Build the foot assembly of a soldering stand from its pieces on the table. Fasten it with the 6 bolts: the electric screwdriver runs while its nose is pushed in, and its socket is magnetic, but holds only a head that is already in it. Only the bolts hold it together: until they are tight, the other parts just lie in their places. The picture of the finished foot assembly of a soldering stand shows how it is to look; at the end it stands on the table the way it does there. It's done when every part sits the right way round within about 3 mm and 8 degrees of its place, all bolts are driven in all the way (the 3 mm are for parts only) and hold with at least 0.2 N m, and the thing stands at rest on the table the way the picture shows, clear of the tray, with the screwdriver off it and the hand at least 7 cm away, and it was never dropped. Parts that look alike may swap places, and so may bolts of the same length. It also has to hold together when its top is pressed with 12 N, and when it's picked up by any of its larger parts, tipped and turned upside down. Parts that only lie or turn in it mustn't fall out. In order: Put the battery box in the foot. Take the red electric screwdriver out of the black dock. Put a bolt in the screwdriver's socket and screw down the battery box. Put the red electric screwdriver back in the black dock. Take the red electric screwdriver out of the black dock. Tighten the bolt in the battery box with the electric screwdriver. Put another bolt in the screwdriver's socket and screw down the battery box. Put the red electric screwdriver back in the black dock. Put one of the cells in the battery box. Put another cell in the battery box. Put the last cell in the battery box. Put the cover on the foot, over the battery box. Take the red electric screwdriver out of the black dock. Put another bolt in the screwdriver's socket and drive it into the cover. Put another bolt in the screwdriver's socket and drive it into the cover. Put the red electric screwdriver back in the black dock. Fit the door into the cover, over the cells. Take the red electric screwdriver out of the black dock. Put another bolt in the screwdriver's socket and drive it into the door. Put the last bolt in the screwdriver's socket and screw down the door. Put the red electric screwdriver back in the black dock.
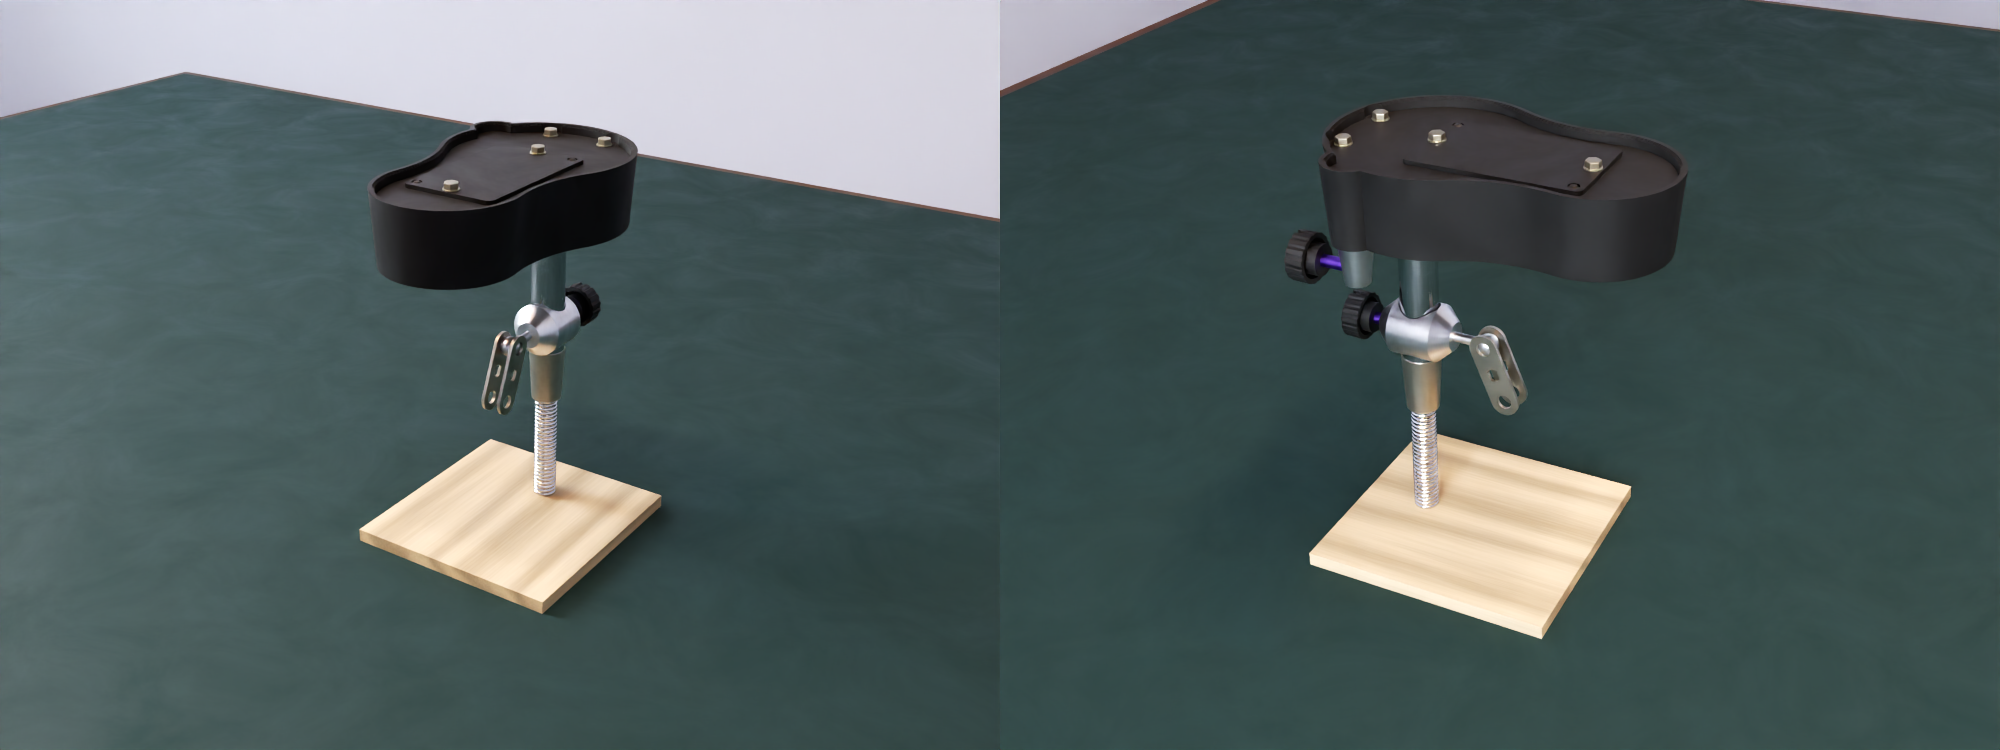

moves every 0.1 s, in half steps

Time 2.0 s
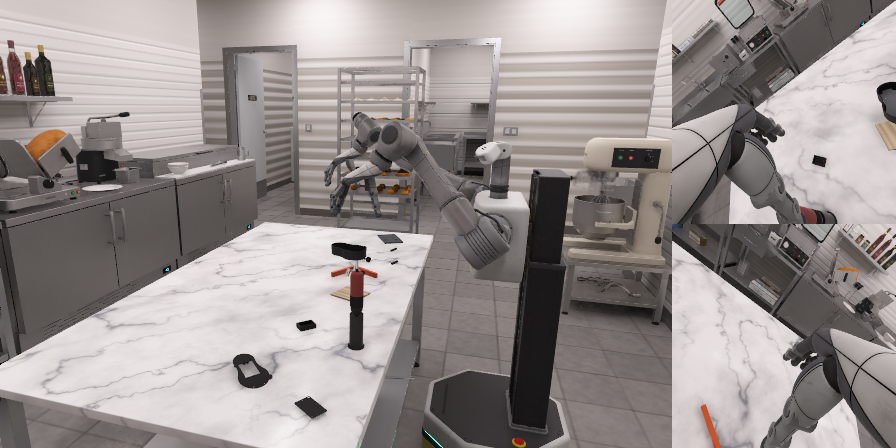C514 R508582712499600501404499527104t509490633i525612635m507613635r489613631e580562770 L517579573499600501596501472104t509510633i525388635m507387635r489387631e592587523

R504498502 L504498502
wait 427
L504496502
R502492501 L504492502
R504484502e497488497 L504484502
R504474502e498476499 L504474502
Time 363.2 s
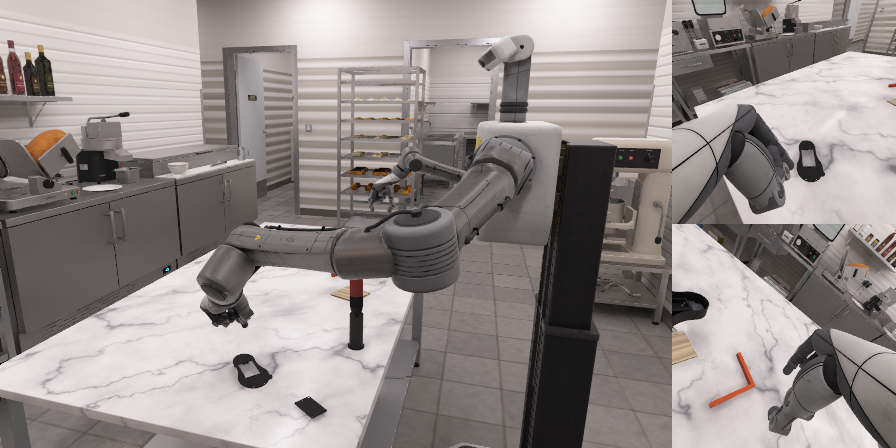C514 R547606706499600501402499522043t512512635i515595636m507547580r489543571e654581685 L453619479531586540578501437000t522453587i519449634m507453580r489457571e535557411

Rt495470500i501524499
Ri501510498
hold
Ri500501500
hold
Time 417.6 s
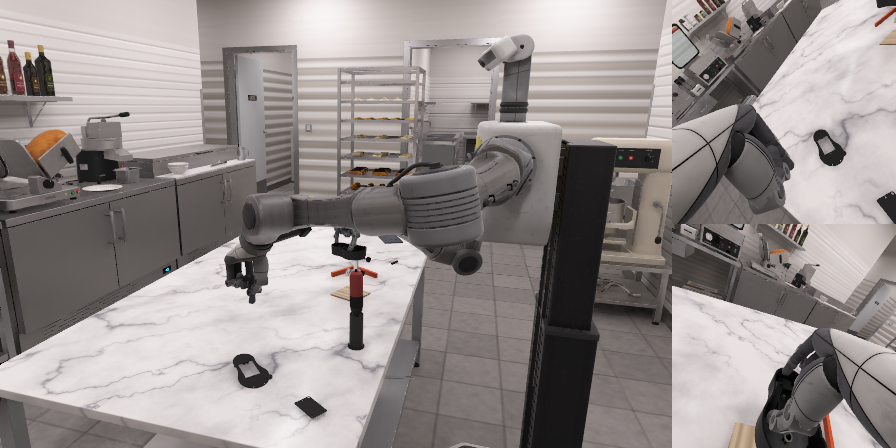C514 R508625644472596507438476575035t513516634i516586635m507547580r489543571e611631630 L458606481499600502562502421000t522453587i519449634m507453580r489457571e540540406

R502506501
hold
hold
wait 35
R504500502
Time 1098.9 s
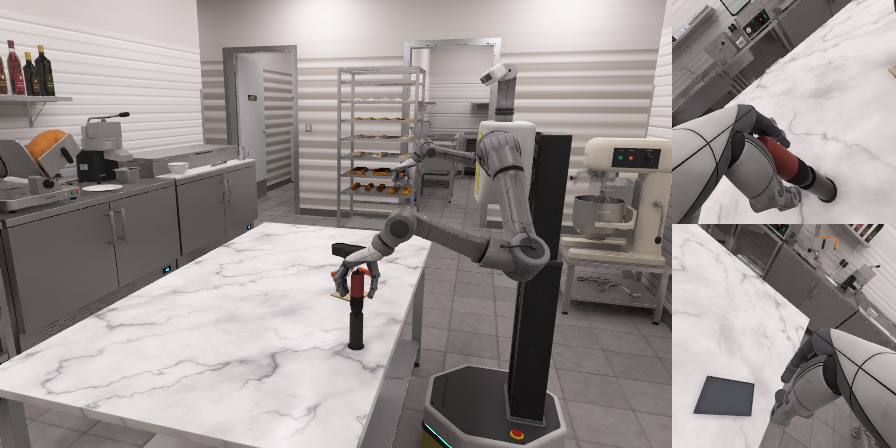C514 R583606837499600501402499521003t517537622i518565624m507547579r489544572e693574821 L518631553496600500596504472056t513485634i525414635m506412635r489413631e627604547

hold
Li500498500
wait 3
L502498501
L502492501
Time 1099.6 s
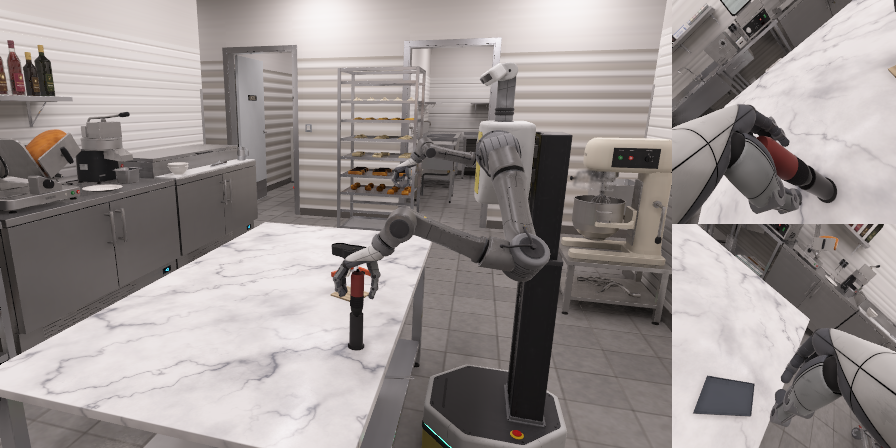C514 R583606837499600501402499521003t517537622i518565624m507547579r489544572e693574821 L518631553496600501596504472061t512488634i525410635m507410635r489410631e627604547

L502480501
L502460501
L502436501
L503414499e479470478
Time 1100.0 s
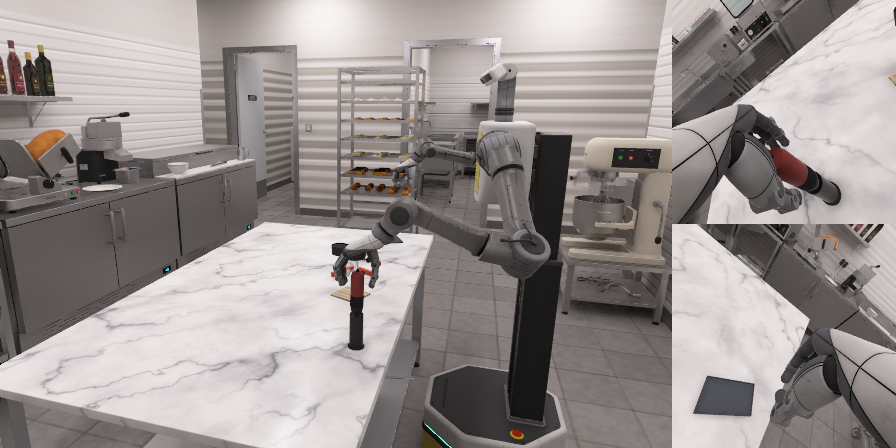C514 R583606837499600501402499521003t517537622i518565624m507547579r489544572e693574821 L518621554496600500596504472061t512488634i525410635m507410635r489410631e626601544

L503402499
L501406498
L501424498
L501450498
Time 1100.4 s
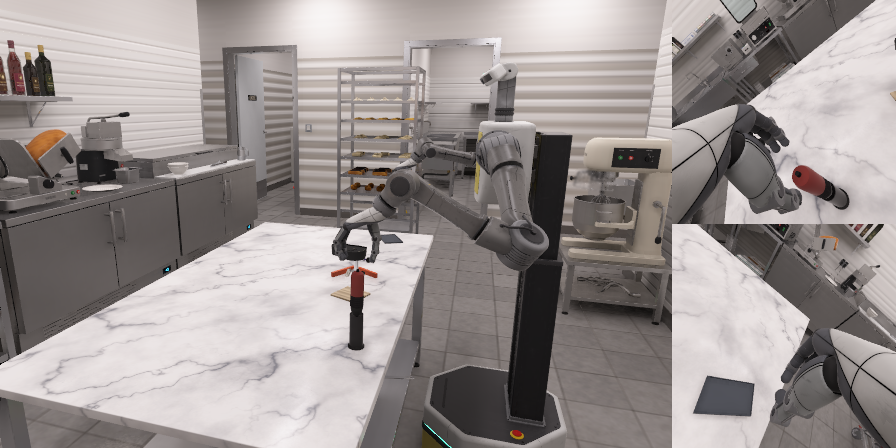C514 R583606837499600501402499521003t517537622i518565624m507547579r489544572e693574821 L518604553495600500596505472061t512488634i525410635m507410635r489410631e622593539

L503476499
hold
hold
hold
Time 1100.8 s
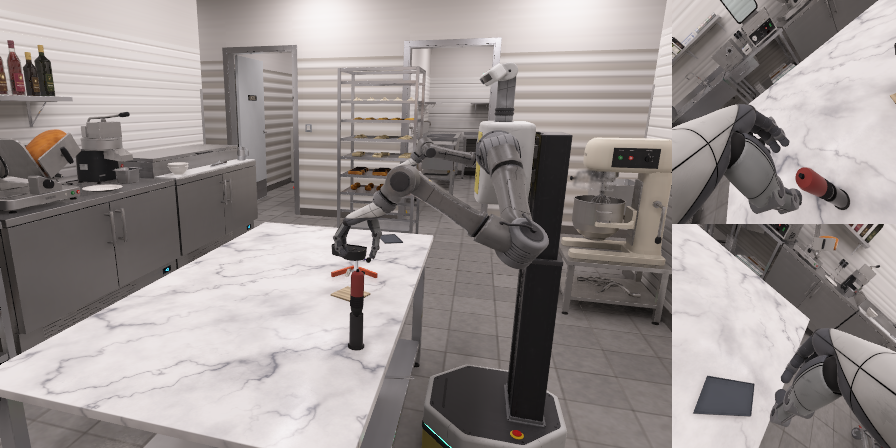C514 R583606837499600501402499521003t517537622i518565624m507547579r489544572e693574821 L518602553496600501596504472061t512488634i525410635m507410635r489410631e621592538

hold
hold
hold
hold
